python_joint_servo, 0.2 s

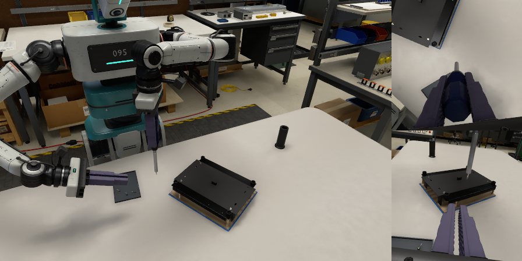R joints 41 62 -71 103 -35 36 -95, 423 -92 147, 15 93 -33, 99 -17 -1, 7. L joints 101 13 -85 85 -80 97 -47, 456 10 302, 1 -1 -100, 86 -50 1, 29. Torso joints 393. Base. Camera 1091 -165 782, -74 37 -57, 43 90 2
right.servo_j([0.713, 1.079, -1.232, 1.794, -0.611, 0.635, -1.666])
right.gripper.move(0.007)
left.servo_j([1.761, 0.225, -1.491, 1.487, -1.398, 1.697, -0.817])
left.gripper.move(0.029)
torso.move(0.393)
base.move(0.000, 0.000, 0.000)

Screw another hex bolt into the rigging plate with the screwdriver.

right.servo_j([0.902, 1.117, -1.404, 1.885, -0.865, 0.569, -1.360])
right.gripper.move(0.009)
left.servo_j([1.736, 0.344, -1.501, 1.535, -1.419, 1.695, -0.892])
left.gripper.move(0.000)
